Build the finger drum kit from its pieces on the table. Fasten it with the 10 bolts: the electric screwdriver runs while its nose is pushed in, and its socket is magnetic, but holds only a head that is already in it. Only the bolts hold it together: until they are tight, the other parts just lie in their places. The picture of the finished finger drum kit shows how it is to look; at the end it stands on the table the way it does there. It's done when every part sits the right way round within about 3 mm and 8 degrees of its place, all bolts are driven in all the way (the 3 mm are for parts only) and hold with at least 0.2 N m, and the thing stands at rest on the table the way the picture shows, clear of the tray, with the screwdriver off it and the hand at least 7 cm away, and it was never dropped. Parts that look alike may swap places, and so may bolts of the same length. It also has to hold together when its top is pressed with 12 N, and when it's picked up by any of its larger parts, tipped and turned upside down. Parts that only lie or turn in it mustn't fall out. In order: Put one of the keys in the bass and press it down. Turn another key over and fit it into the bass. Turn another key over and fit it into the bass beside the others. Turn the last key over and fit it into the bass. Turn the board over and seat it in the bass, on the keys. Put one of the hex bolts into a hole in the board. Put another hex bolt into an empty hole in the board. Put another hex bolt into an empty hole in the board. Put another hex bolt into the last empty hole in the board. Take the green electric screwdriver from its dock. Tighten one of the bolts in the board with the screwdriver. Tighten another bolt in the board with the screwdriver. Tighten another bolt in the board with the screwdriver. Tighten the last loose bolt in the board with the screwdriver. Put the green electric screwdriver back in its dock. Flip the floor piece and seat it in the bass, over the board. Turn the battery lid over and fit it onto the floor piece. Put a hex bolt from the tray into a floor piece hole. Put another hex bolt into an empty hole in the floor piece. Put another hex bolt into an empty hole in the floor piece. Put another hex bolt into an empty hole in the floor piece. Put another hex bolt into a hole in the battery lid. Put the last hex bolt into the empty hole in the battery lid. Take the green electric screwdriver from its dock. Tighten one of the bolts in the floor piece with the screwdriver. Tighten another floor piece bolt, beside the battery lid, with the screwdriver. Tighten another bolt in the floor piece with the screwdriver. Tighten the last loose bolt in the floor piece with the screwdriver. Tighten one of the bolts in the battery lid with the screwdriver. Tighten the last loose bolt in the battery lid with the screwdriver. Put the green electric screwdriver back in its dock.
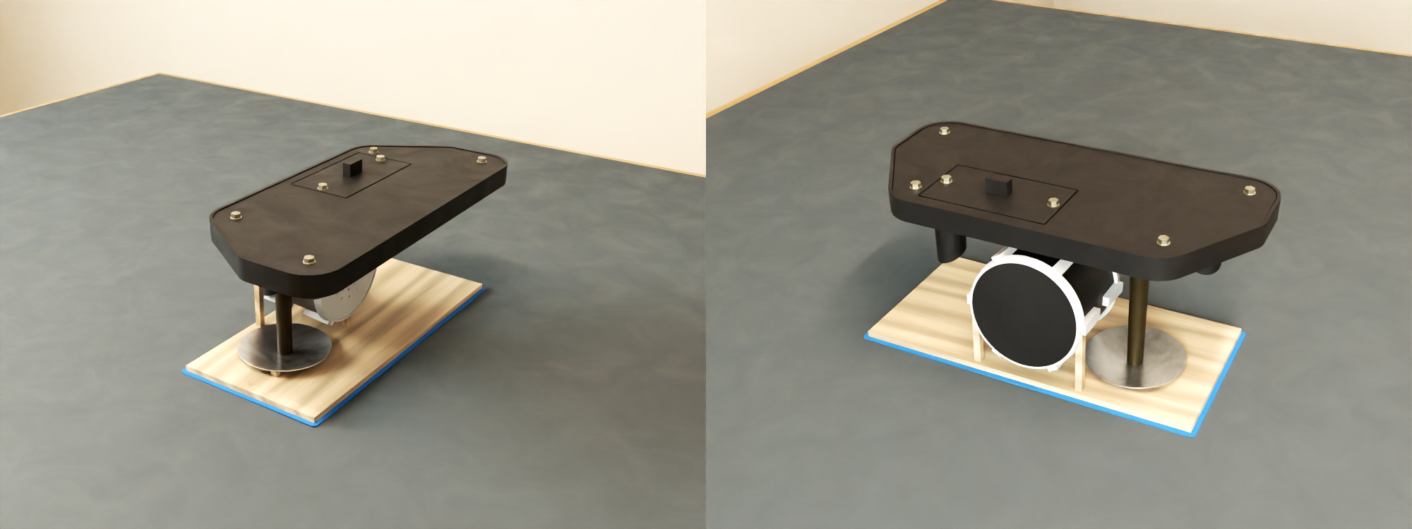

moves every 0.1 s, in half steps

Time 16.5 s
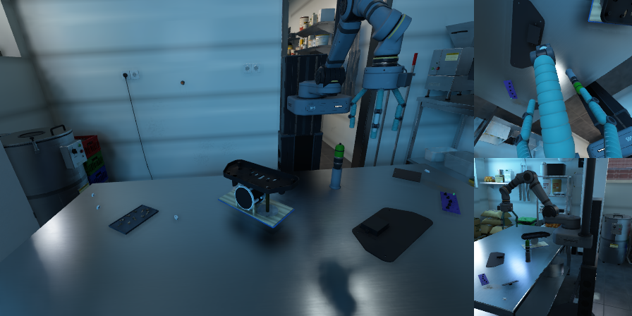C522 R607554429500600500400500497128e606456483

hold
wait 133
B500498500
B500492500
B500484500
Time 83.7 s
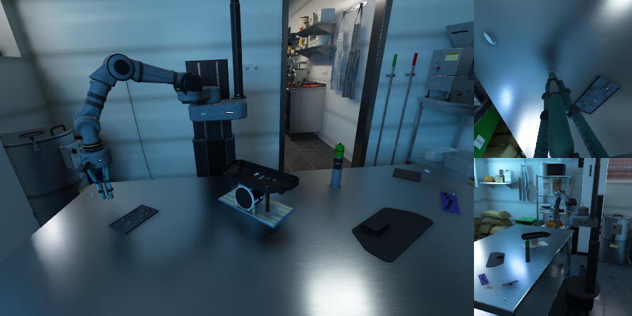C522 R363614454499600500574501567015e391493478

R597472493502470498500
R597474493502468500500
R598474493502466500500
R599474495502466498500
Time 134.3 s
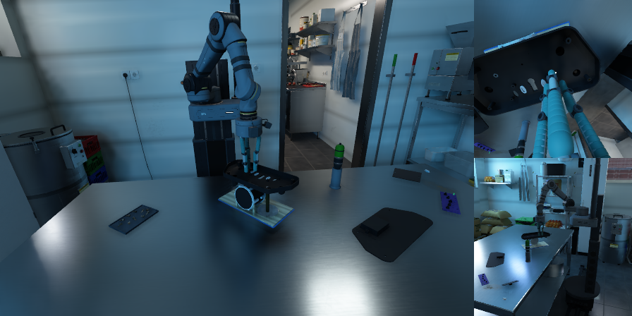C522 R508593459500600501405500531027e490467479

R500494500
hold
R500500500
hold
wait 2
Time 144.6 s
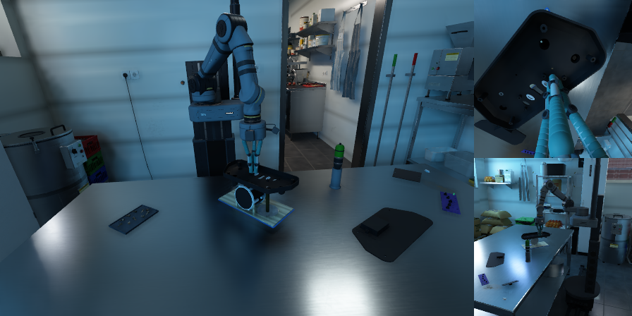C522 R511596460500600500428500569007e496468478

R500444500
R498432502
R498426502
R500424500
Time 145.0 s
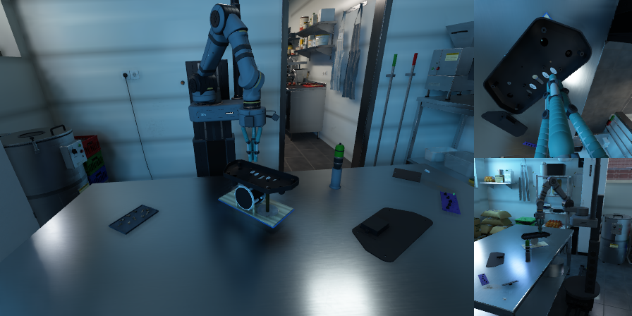C522 R511582460500600500428500569007e490459485

R502428500
R502434500
R500444500
R500458500
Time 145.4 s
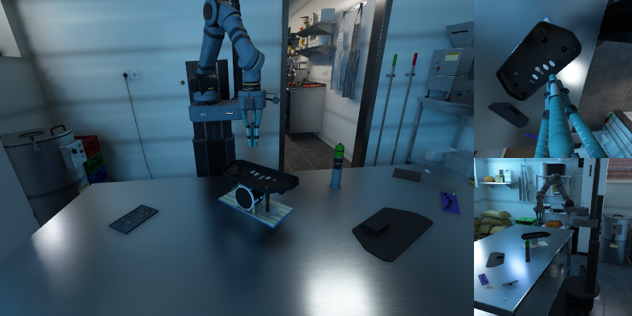C522 R511568460500600500428500569007e484453493

R500480500
hold
hold
R500500500
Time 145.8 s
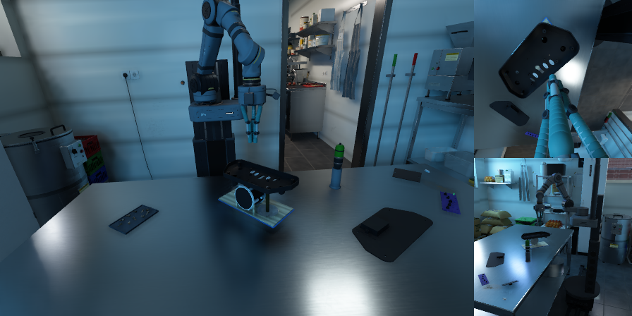C522 R511565460500600500428499569007e483452494

hold
B500501500
B500505500
B500511500
B500519500
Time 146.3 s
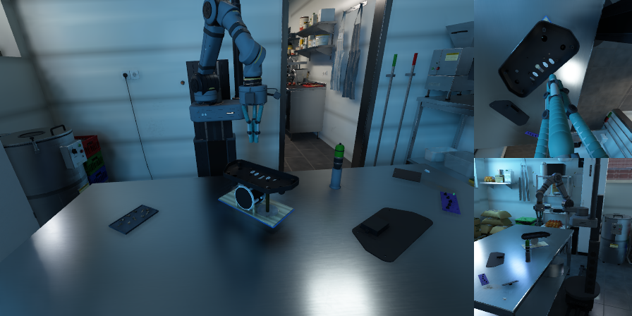C522 R513565460500600501428500569007e486452494

B500527500
B501534500
B501540500
B500545500
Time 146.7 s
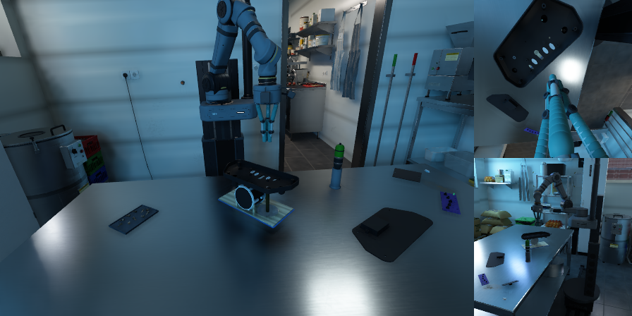C522 R528565461500600501428499569007e500452494

B500551500
B501556500
B501560500
B501564500
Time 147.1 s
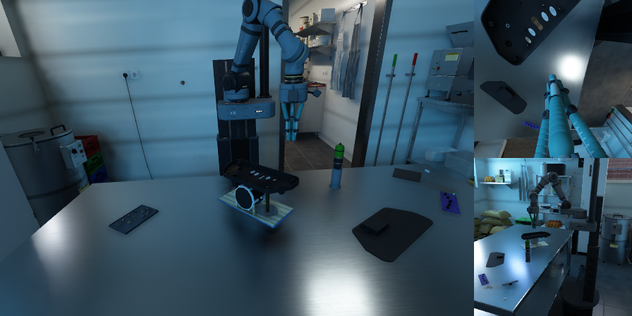C522 R552565461500600500428499569007e524452495

B501567500
B501569500
B501570500
B501571500
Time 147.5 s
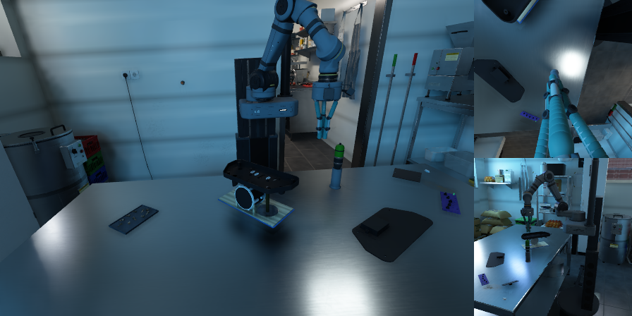C522 R582565462500600500428499569007e554452496

B501571500
B501569500
B501568500
B501566500
